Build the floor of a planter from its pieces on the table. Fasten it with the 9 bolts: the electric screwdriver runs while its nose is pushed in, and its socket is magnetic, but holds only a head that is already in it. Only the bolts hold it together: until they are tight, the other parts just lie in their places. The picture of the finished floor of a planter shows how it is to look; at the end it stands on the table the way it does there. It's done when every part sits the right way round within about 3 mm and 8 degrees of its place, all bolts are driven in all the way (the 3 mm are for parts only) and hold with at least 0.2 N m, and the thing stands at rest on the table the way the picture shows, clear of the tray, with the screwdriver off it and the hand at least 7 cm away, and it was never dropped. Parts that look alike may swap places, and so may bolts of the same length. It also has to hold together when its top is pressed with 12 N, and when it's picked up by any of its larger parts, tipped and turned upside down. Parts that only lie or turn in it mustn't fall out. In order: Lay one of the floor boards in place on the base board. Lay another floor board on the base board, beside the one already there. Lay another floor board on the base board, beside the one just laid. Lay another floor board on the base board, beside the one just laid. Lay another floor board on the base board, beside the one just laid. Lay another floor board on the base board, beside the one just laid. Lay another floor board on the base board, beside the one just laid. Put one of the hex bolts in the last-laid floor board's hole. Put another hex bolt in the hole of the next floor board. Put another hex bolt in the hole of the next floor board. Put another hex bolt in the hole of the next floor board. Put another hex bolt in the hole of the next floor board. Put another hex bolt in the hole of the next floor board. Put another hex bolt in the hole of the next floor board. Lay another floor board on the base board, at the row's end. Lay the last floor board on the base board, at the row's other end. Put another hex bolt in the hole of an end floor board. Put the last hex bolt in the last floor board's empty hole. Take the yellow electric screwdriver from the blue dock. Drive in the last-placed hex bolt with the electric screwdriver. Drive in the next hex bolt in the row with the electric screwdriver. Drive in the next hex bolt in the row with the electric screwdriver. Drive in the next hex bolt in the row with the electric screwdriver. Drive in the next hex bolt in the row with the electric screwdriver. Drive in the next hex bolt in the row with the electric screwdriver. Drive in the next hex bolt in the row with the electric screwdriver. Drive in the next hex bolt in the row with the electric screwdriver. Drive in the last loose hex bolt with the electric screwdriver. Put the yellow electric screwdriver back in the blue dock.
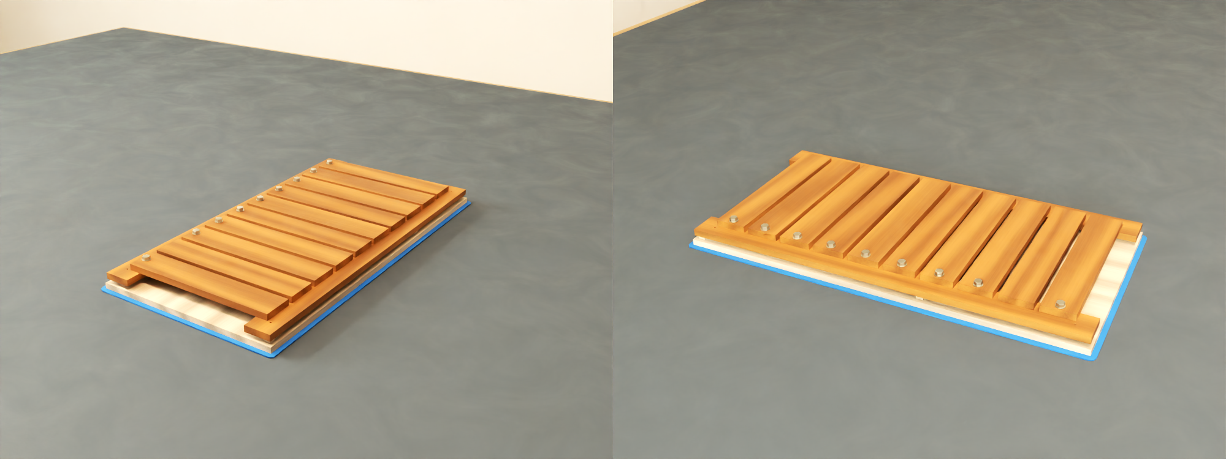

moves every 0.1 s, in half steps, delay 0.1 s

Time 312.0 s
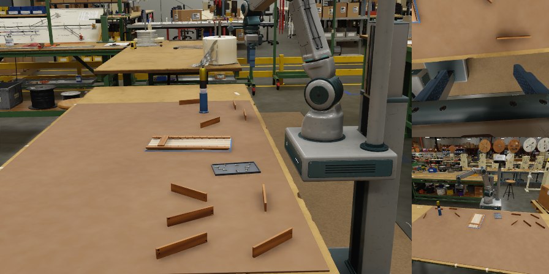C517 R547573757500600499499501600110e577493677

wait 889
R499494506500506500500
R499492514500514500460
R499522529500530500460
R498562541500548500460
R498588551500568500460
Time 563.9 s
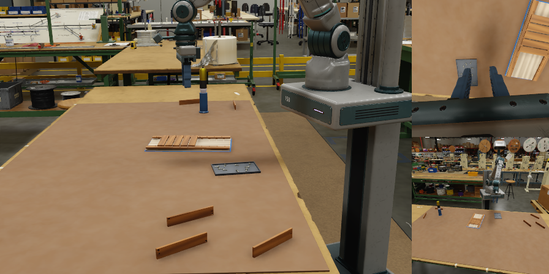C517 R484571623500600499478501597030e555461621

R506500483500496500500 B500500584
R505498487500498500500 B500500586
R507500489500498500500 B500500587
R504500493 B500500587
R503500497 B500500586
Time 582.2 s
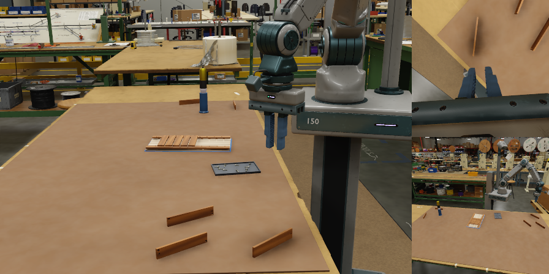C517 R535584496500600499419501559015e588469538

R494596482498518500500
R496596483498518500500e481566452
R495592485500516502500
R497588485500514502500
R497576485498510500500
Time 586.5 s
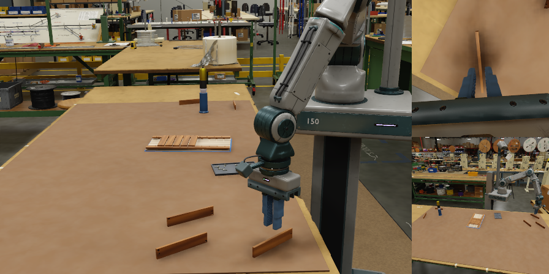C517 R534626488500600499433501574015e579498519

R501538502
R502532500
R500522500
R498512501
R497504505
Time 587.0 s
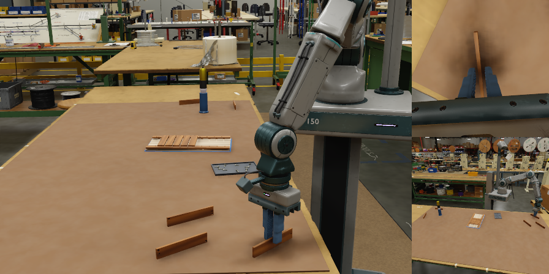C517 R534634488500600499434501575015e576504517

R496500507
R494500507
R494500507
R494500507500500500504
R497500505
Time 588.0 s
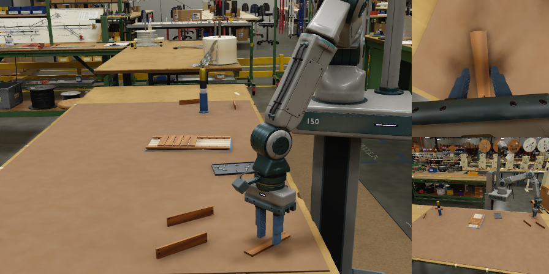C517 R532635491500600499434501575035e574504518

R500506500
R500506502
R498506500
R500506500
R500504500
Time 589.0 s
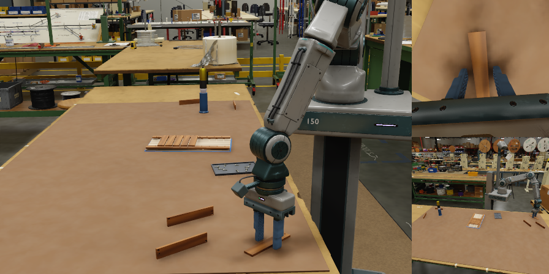C517 R532638491500600499434501575042e573505518

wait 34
R500500500500500500489
hold
hold
hold
R500500502500500500494
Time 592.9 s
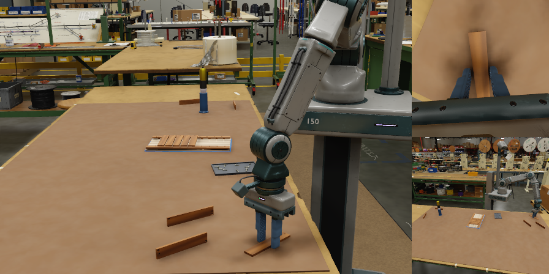C517 R532637491500600499434501575031e573505518

hold
hold
R500500500500500500495
hold
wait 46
R500494500
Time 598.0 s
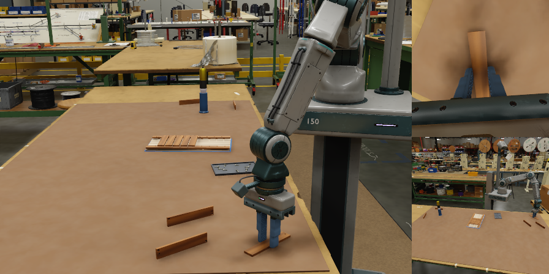C517 R532638491500600499434501575024e573505518

R500478500
R499460506
R494444525502498500500e512452517
R490442551502496500500
R485460579500494500500
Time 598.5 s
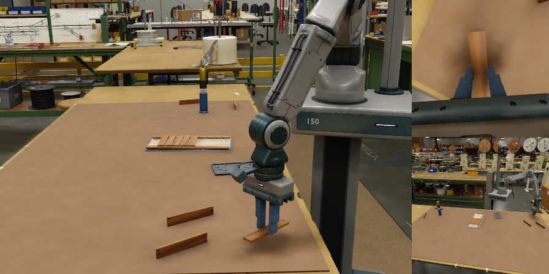C517 R531630493500600499433501575024e574499520

R481484598500492500500
R477496604502492500500
R478498602502490500500
R480496602502490500500e443472550
R480498602502488500500
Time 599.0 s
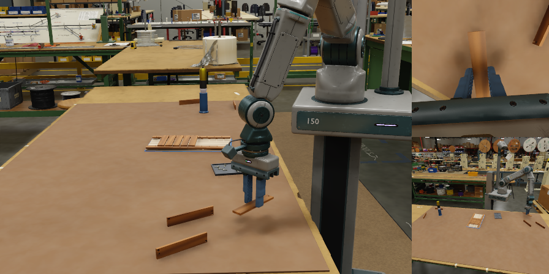C517 R526625520499600500428500569024e563487531

R479498604502488500500
R477500604500488500500
R478500602500488500500
R480500602502488500500
R484500603502486500500
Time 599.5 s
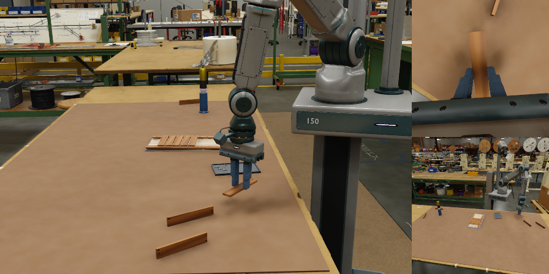C517 R520624544499600500421499562024e545481549

R483502607502486500500
R481502606500486500500
R480502602500486500500
R480502600501486502500
R478502600501484502500
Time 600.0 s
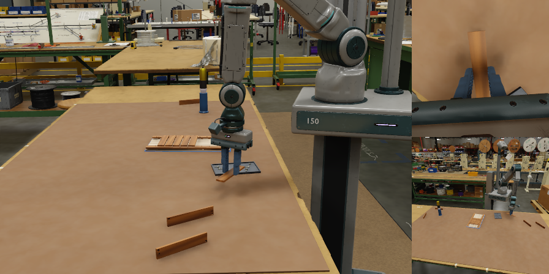C517 R515625574498600501413498550024e531479573

R480500602501484502500
R479498606501486502500
R479498606502486500500
R479498604500484500500
R482500603500484502500
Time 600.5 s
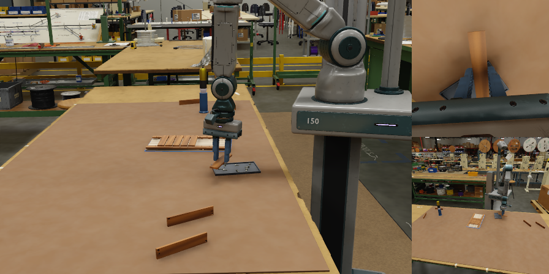C517 R509625602496600501407496537024e525479597

R481500604501486502500
R481500604501486502500
R481500604501486502500
R481500606500488502500
R479500606500488500500
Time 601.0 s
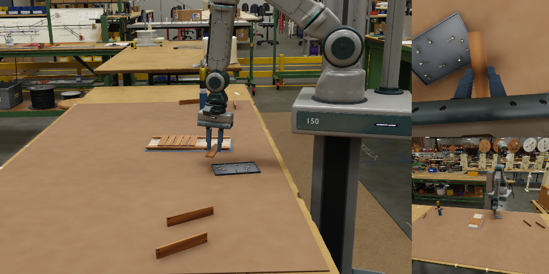C517 R504625629494600501403494524024e526480621

R480498602500488500500e518512572
R480498600501488502500
R480498602501488502500
R479500604501490502500
R480500602500492502500
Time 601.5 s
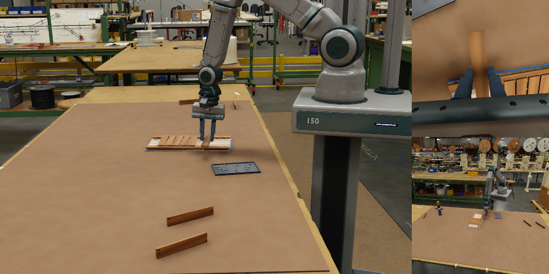C517 R498625656494600501401494513024e531484641

R480500600500494500500
R481502596500496500500
R482508586
R487520563501498502500
R491528539
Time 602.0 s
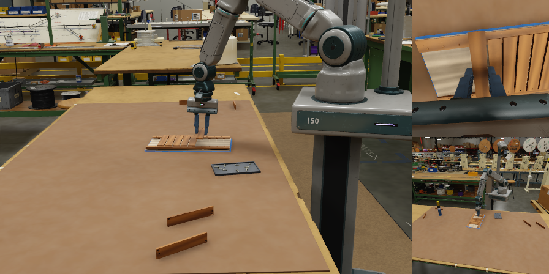C517 R493626681493600500401493509024e537491657

R496526518
R499518506500500500500
hold
R500504500
hold
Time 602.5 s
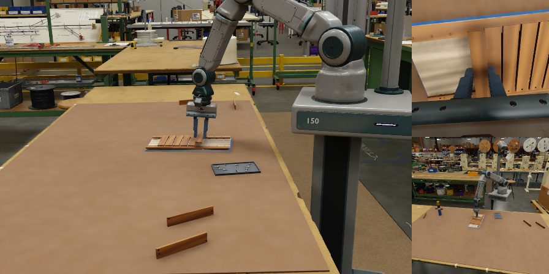C517 R492631685493600500401493508024e536497661

hold
hold
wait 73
R502506499
R505510497499498498500
R505510497
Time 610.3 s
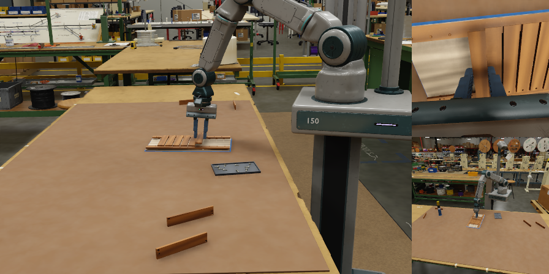C517 R493632684493600500401493508024e536497661

R500508498500500500500
hold
hold
R500500500
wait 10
R500500500500500500514
R500500500500500500506
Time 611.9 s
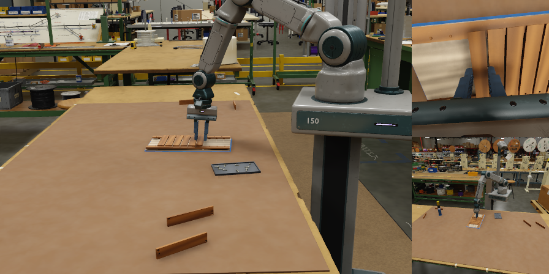C517 R493633684493600500401493508024e535499662

hold
hold
hold
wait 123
R500494498
R499478496
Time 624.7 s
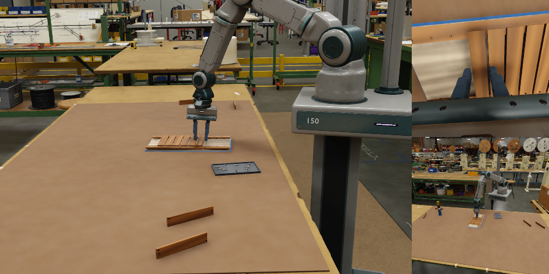C517 R493633684493600500401493508030e535499662

R491462486
R479458460500504500500
R467466432500508498485
R457480412500512498500
R456492401500514500500e455488419
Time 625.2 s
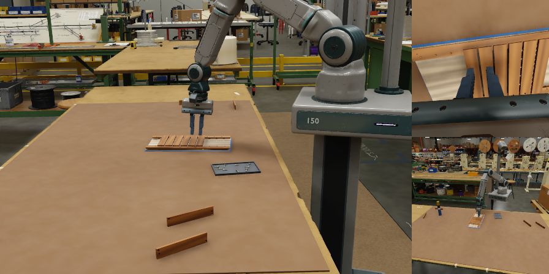C517 R489625676494600500401494511019e534492654

R460498400500516500500
R463498399499516498500
R467500398499518498500
R471502396500520498500
R474502395500520498500
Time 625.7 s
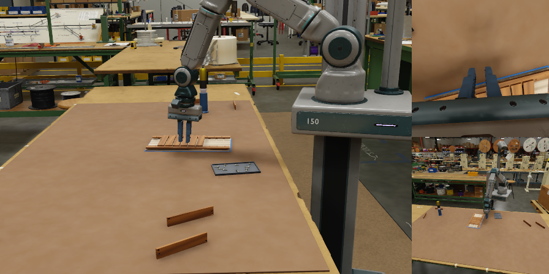C517 R478624647495600501404495527015e523490634

R476500394500522498500
R478500392499522498500
R483500391498522500500
R485502392498524500500
R489502392500524498500
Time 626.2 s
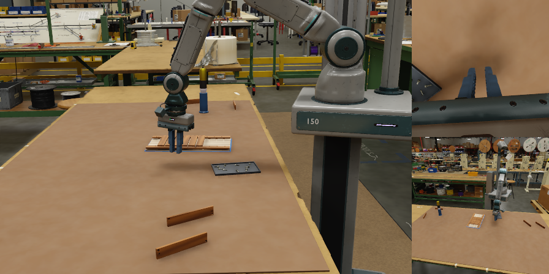C517 R473625621496600501410496544015e518490611

R491502391500524498500
R495502392499524498500
R501500393498524500500
R503500392498524500500e513506411
R506500390499524498500
